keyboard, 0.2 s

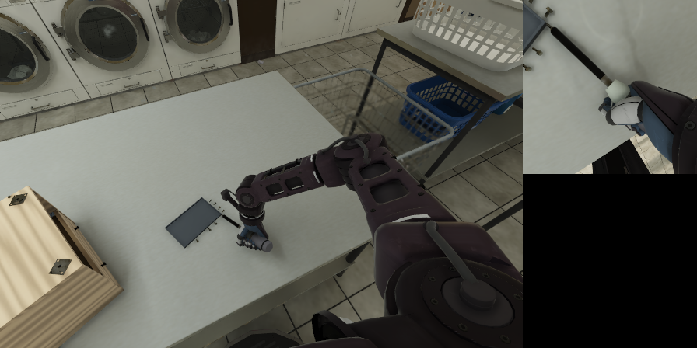R -54 671 259, -43 61 -67, 56 76 33, 0, tips 30 53 86, 17 30 60, 4 28 60, -7 25 55, -18 24 55. Base. Head -26 51. Camera 698, 0 78 62, 100 0 0

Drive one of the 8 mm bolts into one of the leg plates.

> r2
